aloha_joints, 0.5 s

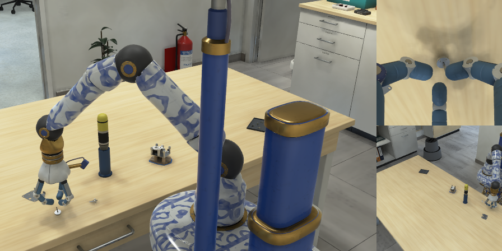R joints -39 39 1 98 -1 43 -96, 434 316 36, 0 0 -100, -73 68 0, 18, tips 0 -17 133, 15 8 132, -15 9 133. Torso joints 456. Base. Camera -746 758 884, 71 -56 -43, -61 -79 3
[-0.683, 0.674, 0.024, 1.708, -0.020, 0.753, -1.677, 0.13, 0.000, -0.017, 0.133, 0.015, 0.008, 0.132, -0.015, 0.009, 0.133, 0.456, 0.000, 0.000, 0.000]

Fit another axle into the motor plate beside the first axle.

[-0.683, 0.667, 0.024, 1.707, -0.020, 0.763, -1.673, 0.13, 0.000, -0.017, 0.133, 0.015, 0.008, 0.132, -0.015, 0.009, 0.133, 0.456, 0.000, 0.000, 0.000]
